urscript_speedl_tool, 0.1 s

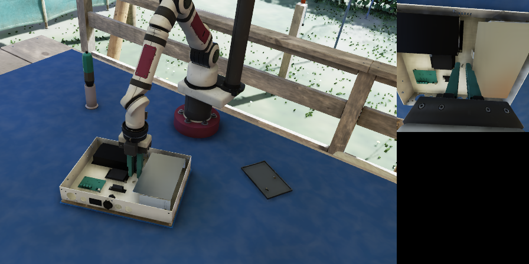R -116 723 776, -1 100 1, 97 1 -23, 14. Camera 768, 6 58 81, 100 -9 0

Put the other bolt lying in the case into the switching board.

speedl(in_tool([0.000, 0.000, 0.016, 0.00, 0.00, 0.00]), a=5)
rq_move(224)
